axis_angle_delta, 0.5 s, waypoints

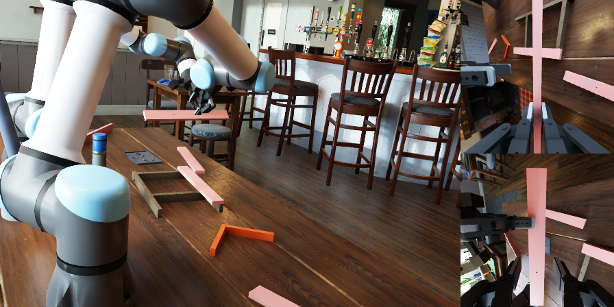R 542 156 1009, -1 70 -72, -1 -72 -70, 50. L 599 227 978, 0 -70 -71, 0 71 -70, 10. Camera -117 -1096 1239, 52 81 -27, 85 -52 10

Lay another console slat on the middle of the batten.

right position: 0.2 3.6 -3.5; rotation: 0.68 -0.68 -0.27 1.0
left position: 0.0 0.0 0.0; rotation: -0.62 0.79 0.06 0.2; gripper: 0.0
